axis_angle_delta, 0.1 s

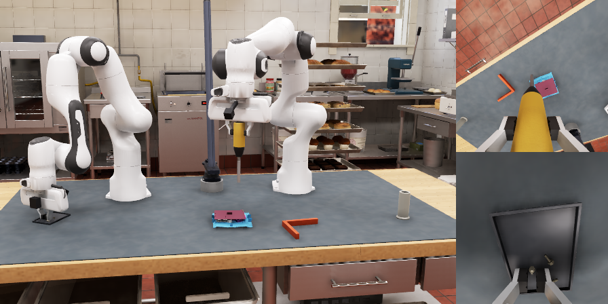R 316 -645 15, 0 0 -100, 59 81 0, 10. L 589 16 356, 1 -1 -100, -50 -87 0, 37. Camera 2123 -259 612, -97 15 -20, 15 99 0

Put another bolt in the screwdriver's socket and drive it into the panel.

right position: 0.3 -0.2 0.0
left position: 0.0 0.0 0.1; gripper: 2.7
